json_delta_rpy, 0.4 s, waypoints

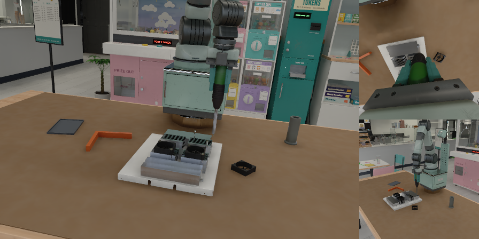R 288 107 226, 0 0 -100, 1 100 0, 37. Camera 1210 152 428, -93 -17 -33, -20 98 7

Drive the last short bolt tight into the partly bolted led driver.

{"arm": {"position": {"x": 0.0, "y": -0.4, "z": -8.8}, "rotation": {"roll": 0.1, "pitch": 0.0, "yaw": 0.0}, "grip": 0.00}}
